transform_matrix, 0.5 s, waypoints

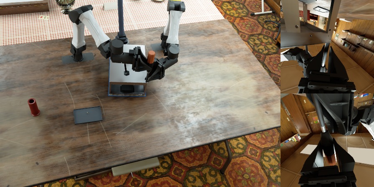R 443 28 1005, 31 95 -1, -95 31 -1, 36. L 444 31 901, 37 -92 -10, 93 37 0, 17. Camera 1401 -410 2071, -58 25 -78, 29 95 9
right matrix: 0.007 -0.950 0.312 0.443 -0.013 0.312 0.950 0.028 -1.000 -0.011 -0.010 1.005; gripper: 0.036
left matrix: -0.034 0.929 0.368 0.444 0.096 0.370 -0.924 0.031 -0.995 0.004 -0.101 0.901; gripper: 0.017

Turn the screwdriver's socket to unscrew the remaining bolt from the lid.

right matrix: 0.008 -0.950 0.311 0.443 -0.014 0.311 0.950 0.028 -1.000 -0.012 -0.010 1.005; gripper: 0.026
left matrix: -0.010 0.990 0.143 0.445 0.105 0.144 -0.984 0.031 -0.994 0.005 -0.105 0.901
